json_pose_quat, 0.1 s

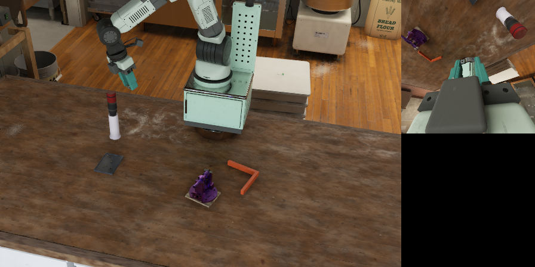R 284 -277 338, -19 21 -96, -55 -83 -8, 32. Camera 1693 292 1228, -79 -17 -59, -23 97 3
{"arm": {"position": [0.284, -0.277, 0.338], "rotation": [0.076, -0.948, 0.283, 0.122], "gripper": 0.032}}

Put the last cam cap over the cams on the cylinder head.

{"arm": {"position": [0.312, -0.229, 0.340], "rotation": [0.066, -0.954, 0.279, 0.093], "gripper": 0.000}}
